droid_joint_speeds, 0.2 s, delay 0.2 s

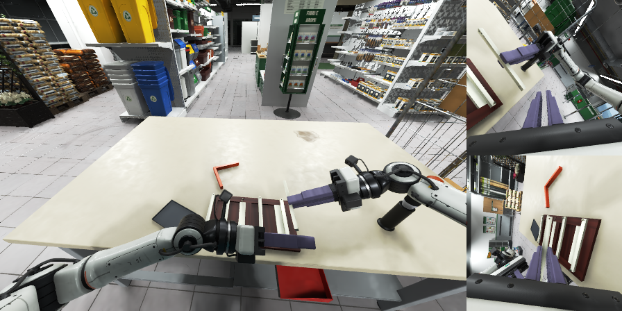R joints 52 62 -62 95 -46 62 10, 453 -153 134, 0 88 -47, 0 -47 -88, 12. L joints 31 30 -63 120 -106 28 31, 327 -148 160, 7 -98 -17, -45 -18 87, 11. Torso joints 312. Base. Head 4 38. Camera 156 6 534, 79 6 -61, 7 -100 0

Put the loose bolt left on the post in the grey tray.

[0.31, -0.01, -0.20, 0.13, -0.67, 0.17, 0.52, 1.00, 0.06, 0.04, 0.00, 0.08, -0.48, 0.14, -0.13, 0.91, -0.002, 0.000, 0.000, 0.00, 0.00, 0.00]
